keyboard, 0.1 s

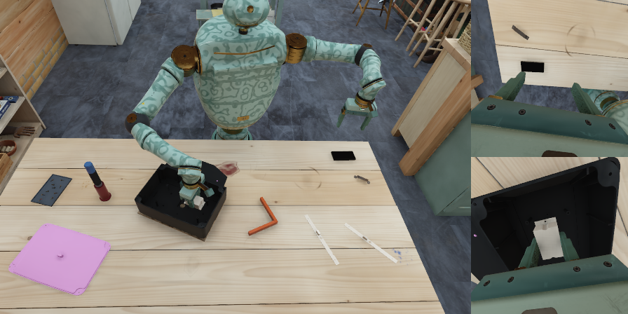R -120 993 621, 1 100 1, -39 1 -92, 38. L 522 818 896, -4 100 -1, -99 -4 10, 92. Base. Camera 1083, 3 76 65, 100 -4 0

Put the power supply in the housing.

R> a1 f2 s1 x38 L> d3 f1 w1
